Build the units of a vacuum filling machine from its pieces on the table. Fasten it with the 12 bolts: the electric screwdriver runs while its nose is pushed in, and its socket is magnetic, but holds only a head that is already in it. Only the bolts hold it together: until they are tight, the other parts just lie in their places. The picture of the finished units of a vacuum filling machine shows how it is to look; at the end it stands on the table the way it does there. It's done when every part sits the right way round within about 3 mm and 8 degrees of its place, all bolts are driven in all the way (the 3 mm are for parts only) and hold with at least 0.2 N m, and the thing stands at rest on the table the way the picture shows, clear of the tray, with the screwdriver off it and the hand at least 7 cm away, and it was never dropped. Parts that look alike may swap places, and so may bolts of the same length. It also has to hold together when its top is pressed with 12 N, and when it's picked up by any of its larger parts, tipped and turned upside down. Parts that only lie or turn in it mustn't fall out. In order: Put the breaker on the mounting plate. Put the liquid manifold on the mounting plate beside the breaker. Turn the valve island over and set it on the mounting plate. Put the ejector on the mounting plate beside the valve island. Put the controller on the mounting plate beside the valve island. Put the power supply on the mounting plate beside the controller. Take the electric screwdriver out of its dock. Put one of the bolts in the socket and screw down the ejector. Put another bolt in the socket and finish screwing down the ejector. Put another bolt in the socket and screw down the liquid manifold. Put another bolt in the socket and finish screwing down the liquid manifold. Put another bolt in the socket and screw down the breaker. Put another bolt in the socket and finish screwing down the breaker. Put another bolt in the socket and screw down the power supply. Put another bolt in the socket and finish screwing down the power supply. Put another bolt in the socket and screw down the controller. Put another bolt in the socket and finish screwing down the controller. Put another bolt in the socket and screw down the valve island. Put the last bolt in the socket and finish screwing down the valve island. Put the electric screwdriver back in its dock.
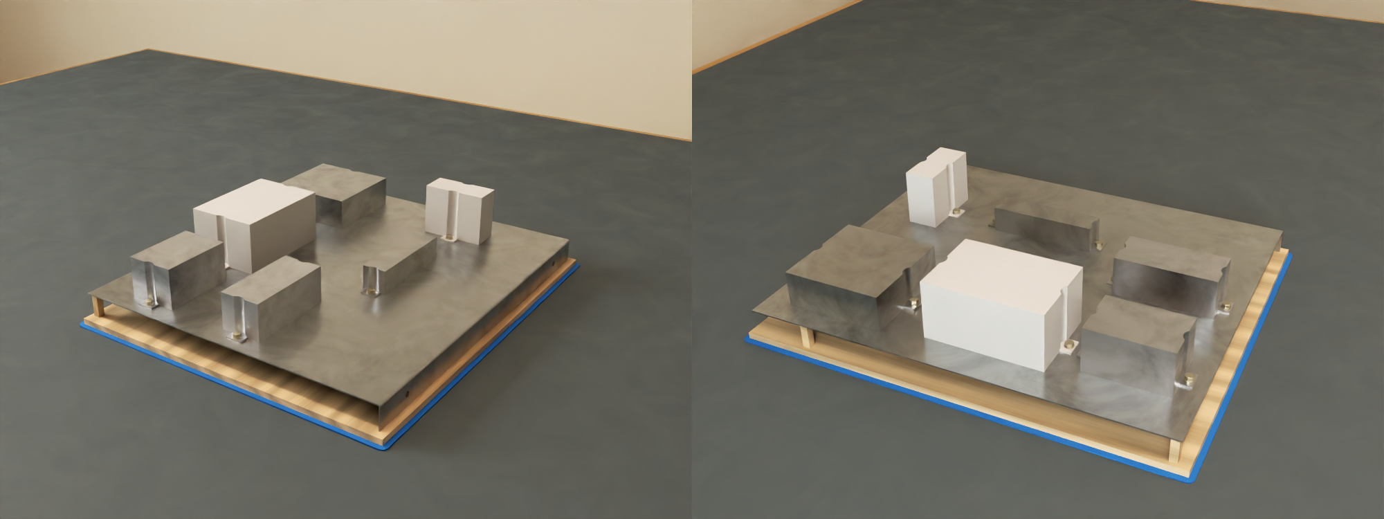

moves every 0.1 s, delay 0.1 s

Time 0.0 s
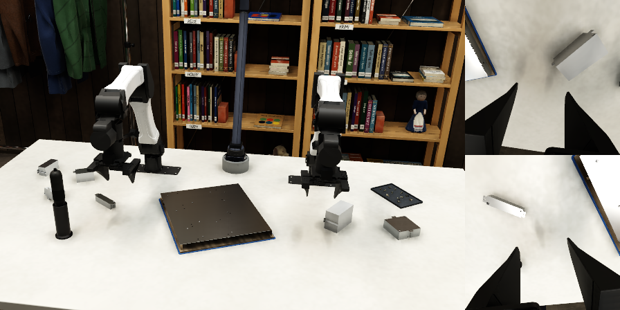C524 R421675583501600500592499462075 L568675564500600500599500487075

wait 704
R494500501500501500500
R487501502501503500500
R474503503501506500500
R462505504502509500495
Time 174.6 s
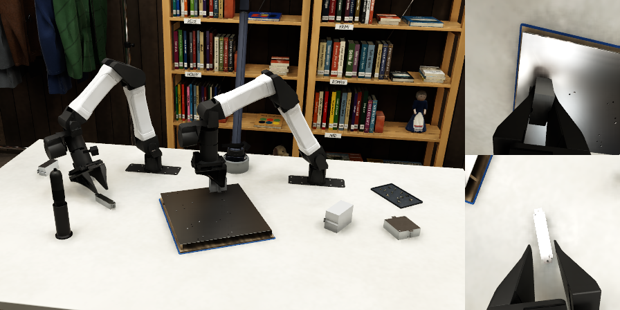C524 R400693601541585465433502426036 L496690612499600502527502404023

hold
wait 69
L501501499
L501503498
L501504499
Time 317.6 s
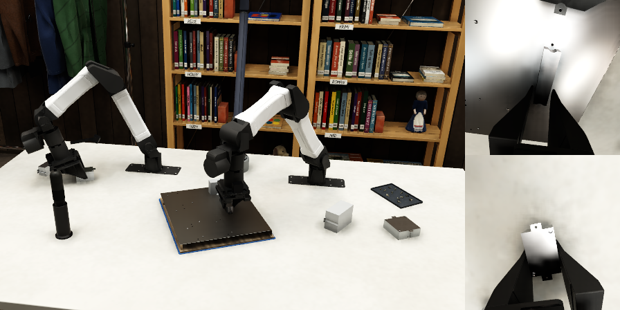C524 R375698643528596508532499405040 L502693583499600501596501527029

R500482484496497503500 L499470498501500502500
R498491469492494509500 L498464497502501504510
R497499458489492512500 L496466497503502509500
R497502454488491513500 L495473497505503515509
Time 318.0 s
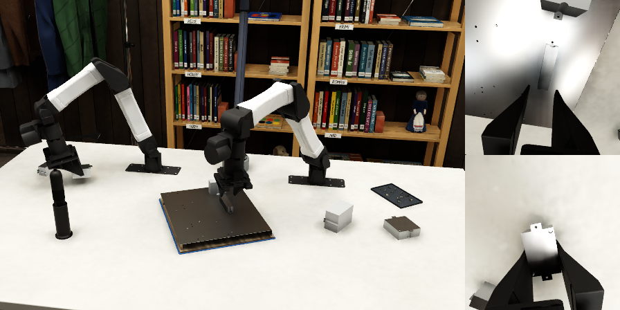C524 R374695633517599501539495408040 L501681582494600503596505526039

R499501453487490512500 L494478496506504518500
R501499452486490512500 L494478496505504520508
R504496451485490511500 L495477495504504520500
R507494450484489510500 L496476494503505521508
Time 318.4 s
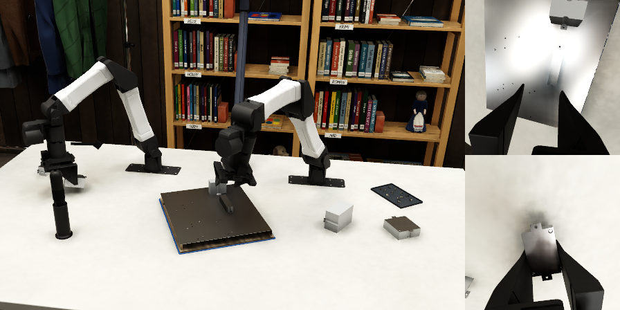C524 R373695615501599485552486416040 L499673580470595510594527523056

R511493450484489509500 L496475493502505520500
R513492450484489509500 L497473492501505520511
R516490451484489508500 L499472492500505520500
R519488451483488508500 L500471492499505521500
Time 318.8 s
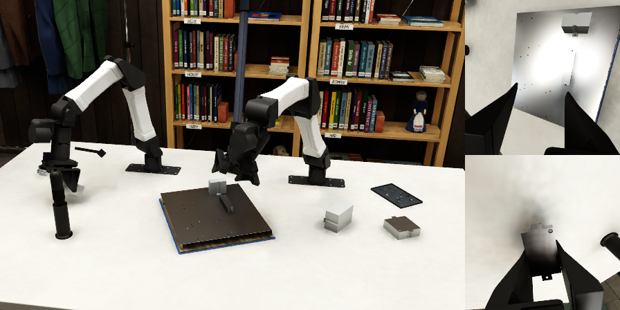C524 R377693597493593465566478428040 L498664577448584515585550518075

R522486452482488507500 L501471492498505521500
R525485454482487506500 L503471492497505520500
R527483455482487506500 L505470492496505520500
R530481456482487505500 L506469492496505520500
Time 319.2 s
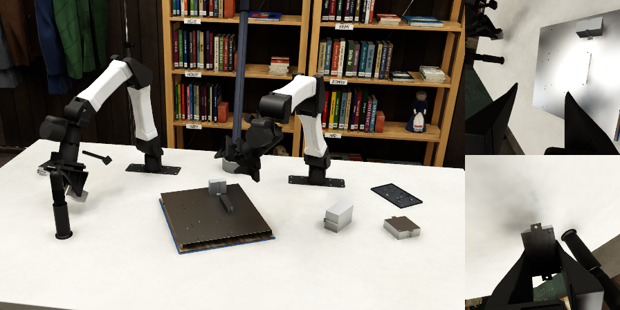C524 R387688581494583445579471446040 L499653574428568516570571511075

R533479457481487504500 L507469493495505520500
R536477458481486504500 L509469493494505520500
R539475462481486503500 L509470494493505520500
R542474465481486503500 L507473496493504518500
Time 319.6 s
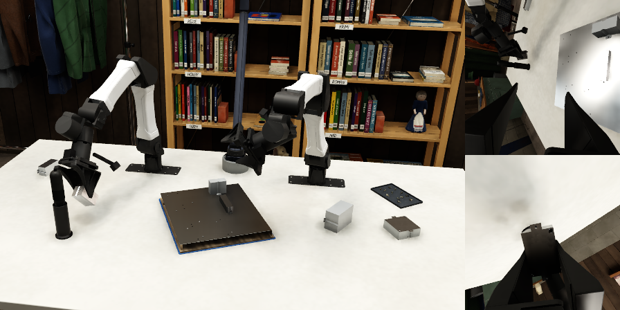C524 R400682567501570428588465467040 L502642572415549517550587501075

R546472468481485502500 L499482500495503513500
R549472470481485501500 L490493503497502508500
R550471473482485500500 L488500503
R551472476482484500500 L491502502
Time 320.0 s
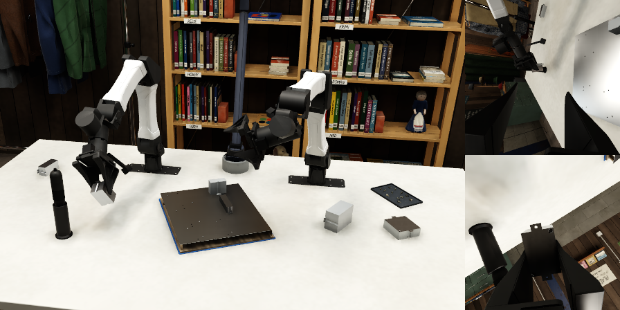C524 R418674557515554417592462492040 L500638572410539517539592495075

R552470480481484500500
R553470484481484499500
R553469489482484499500
R554469494482484499500
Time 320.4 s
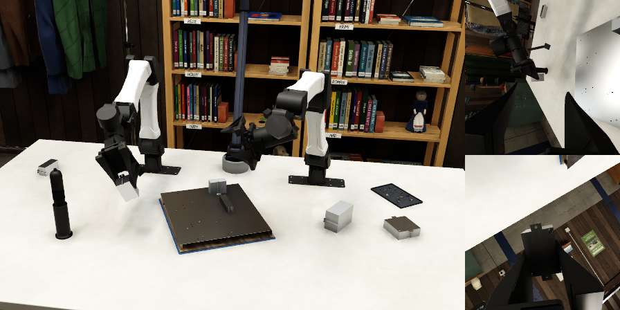C524 R437666553533538413591462518040 L499639572409539517539592495075

R555469498482484498500
R556468501482483497500
R555468505482483497500
R554468510482483497500
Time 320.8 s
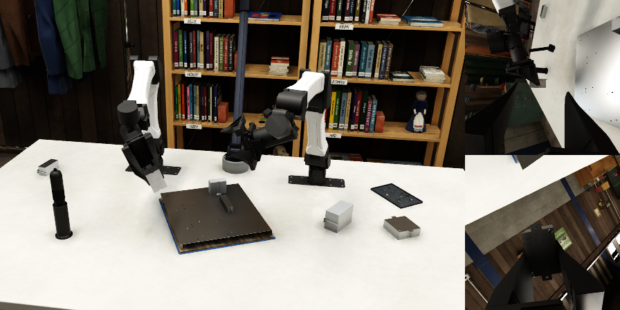C524 R457657554551521417583465543040 L499639572409539517539592495075

R552468516483484496500
R552468520483483496500
R550468523484483495500
R547470524484484495500
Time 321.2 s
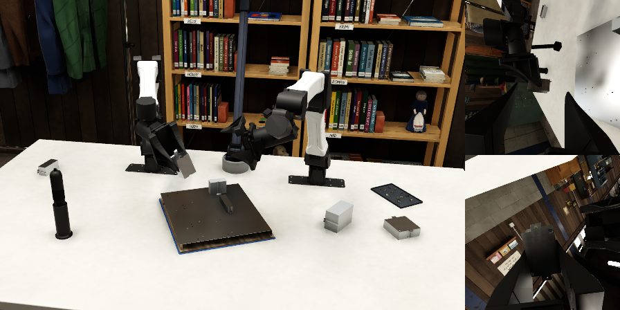C524 R476649562569505427570470564040 L499639572409539517539592495075

R540473522486486495500
R531477519488489496500
R520481513491493497500
R511485508493496498500
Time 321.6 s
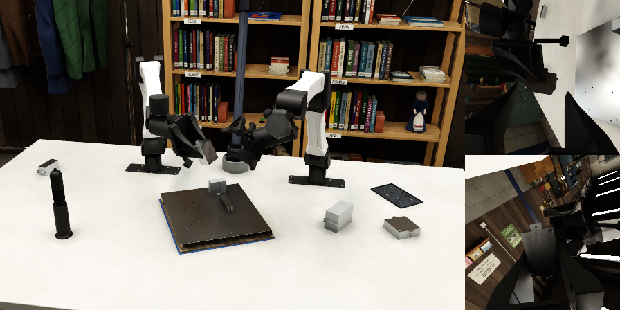C524 R488644569578495438559475577040 L499639572409539517539592495075

R505488504
R502490501
hold
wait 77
L498500500
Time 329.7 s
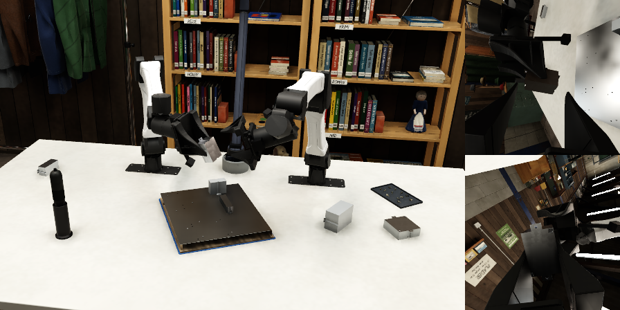C524 R489643570579495440558475578040 L499639572409539517539592495075

L496501500
L493503501
L490504502500500499500
L488505503
